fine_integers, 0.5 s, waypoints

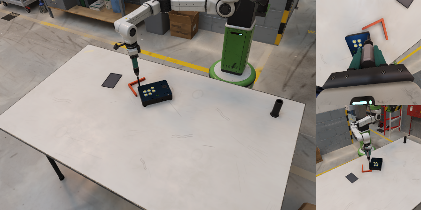R 708 -421 1001, 0 0 -100, -71 -70 0, 33. Base. Camera 1655 349 1897, -57 -39 -73, -48 87 -9
70802,-42080,100098,-28928,12156,-38,3289,0,0,0

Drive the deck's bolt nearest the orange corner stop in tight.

70715,-42150,100008,-28927,12156,-35,15,2,4,0
